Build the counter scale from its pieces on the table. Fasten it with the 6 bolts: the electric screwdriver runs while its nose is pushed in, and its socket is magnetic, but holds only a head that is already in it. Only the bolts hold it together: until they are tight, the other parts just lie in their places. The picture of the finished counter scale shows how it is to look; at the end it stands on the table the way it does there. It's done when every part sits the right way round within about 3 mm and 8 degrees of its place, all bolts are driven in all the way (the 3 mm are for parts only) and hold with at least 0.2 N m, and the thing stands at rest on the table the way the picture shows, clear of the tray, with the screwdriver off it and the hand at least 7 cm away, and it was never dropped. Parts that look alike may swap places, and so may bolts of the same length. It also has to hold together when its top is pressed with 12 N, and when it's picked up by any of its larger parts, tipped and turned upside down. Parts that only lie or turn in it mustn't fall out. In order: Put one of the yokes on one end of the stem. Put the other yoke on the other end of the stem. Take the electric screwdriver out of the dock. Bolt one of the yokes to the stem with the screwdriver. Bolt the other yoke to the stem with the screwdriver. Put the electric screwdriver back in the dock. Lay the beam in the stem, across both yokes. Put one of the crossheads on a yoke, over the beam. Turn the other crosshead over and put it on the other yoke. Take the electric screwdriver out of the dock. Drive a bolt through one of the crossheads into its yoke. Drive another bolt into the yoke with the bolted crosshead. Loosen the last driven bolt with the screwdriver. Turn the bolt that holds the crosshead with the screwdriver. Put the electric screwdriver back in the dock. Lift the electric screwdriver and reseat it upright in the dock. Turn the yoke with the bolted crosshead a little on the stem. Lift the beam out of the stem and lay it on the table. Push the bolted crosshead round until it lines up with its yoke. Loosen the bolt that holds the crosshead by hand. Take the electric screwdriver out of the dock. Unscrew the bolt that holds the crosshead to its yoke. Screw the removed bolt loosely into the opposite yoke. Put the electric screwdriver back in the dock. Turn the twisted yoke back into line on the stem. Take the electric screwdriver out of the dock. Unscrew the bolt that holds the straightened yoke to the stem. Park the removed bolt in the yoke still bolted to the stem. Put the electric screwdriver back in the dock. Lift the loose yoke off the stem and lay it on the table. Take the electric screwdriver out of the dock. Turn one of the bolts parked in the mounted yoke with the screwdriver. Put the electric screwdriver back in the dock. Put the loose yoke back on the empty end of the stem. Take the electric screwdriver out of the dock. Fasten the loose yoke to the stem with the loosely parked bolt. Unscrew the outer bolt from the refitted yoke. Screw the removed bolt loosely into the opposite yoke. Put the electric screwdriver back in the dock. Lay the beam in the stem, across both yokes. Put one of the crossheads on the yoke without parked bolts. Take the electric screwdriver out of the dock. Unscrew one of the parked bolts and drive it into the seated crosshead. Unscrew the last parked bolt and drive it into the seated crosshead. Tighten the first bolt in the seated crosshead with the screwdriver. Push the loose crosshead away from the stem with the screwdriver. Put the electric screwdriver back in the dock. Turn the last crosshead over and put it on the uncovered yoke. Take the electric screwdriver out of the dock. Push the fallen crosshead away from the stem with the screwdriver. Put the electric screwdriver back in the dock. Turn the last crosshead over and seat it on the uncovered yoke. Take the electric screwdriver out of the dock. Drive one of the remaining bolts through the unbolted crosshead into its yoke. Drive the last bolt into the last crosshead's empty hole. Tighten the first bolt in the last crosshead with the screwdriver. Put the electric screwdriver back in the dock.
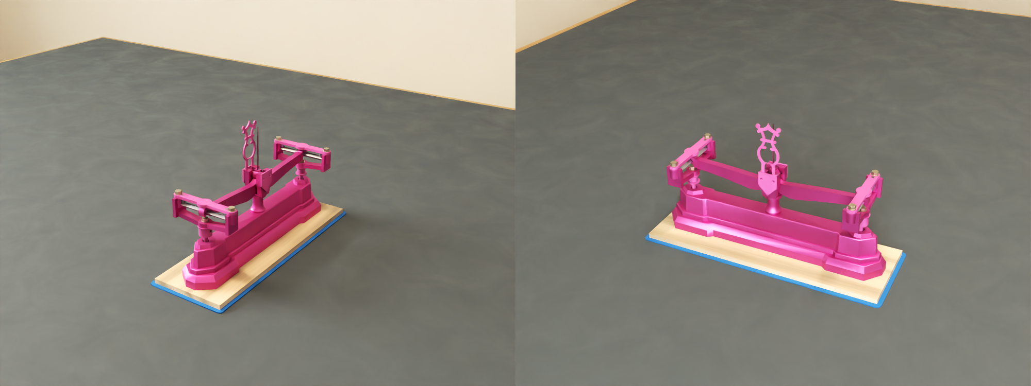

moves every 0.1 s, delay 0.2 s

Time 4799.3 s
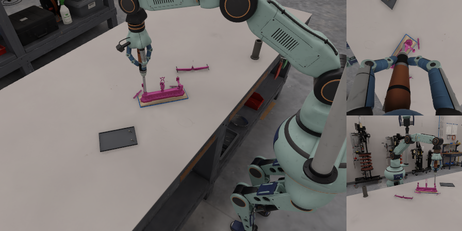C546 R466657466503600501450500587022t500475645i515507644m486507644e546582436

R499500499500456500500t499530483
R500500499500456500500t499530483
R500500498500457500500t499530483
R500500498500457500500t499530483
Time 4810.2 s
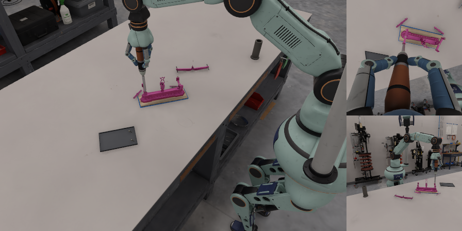C546 R467656465500600498600500496022t500475645i515507644m486507644e548578436

R500501501500480500500t499530483
R500499502500468501500t499530483
R500499501500460501500t499530483
R499500501500457500500t499530483
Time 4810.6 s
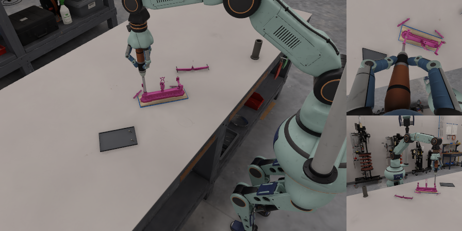C546 R467657465500600498599500511022t500475645i515507644m486507644e548579437

R499500501500455500500t499530483
R499500501500454500500t499530483
R499500501500455500500t499530483
R498500501500456500500t499530483
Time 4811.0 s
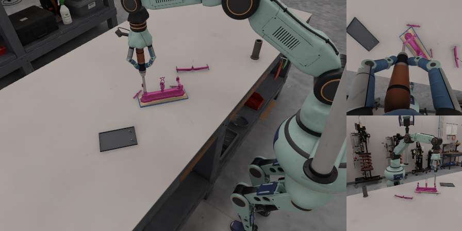C546 R467657465502600498566500575022t500475645i515507644m486507644e547581437

R498500500500455500500t499530483
R499500500500454500500t499530483
R499500500500455500500t499530483
R498500500500455500500t499530483
